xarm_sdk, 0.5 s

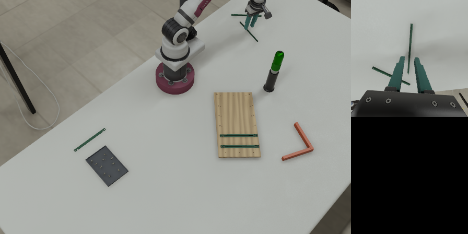R 38 462 36, -13 4 -99, -31 -95 0, 24. Camera 769 -769 1345, -39 39 -83, 71 71 0
arm.set_servo_cartesian([38.1, 462.4, 36.3, -179.9, 7.6, -17.9])
arm.set_gripper_position(255)

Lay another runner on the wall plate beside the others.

arm.set_servo_cartesian([34.2, 467.6, 34.9, -179.7, 8.1, -16.9])
